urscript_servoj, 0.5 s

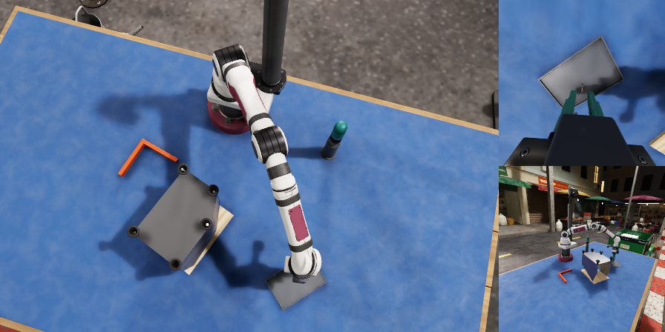R joints -36 63 59 -18 67 8, 433 314 29, 1 0 -100, 17 -99 0, 22. Camera 560 228 1307, -29 -10 -95, -29 96 -1
servoj([-0.6283, 1.1077, 1.0326, -0.3214, 1.1690, 0.1444])
rq_move(184)

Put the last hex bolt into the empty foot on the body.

servoj([-0.6270, 1.1112, 1.0399, -0.3176, 1.1586, 0.1425])
rq_move(201)
